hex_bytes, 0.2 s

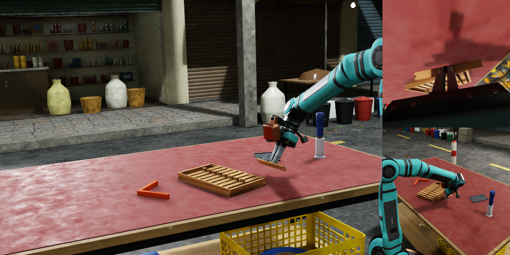R 307 464 1667, -47 84 -27, 46 -3 -89, 7. Base. Camera 532, -1 19 98, 100 5 0

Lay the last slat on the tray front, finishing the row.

6366D08A08F5A27A46FFF800800800
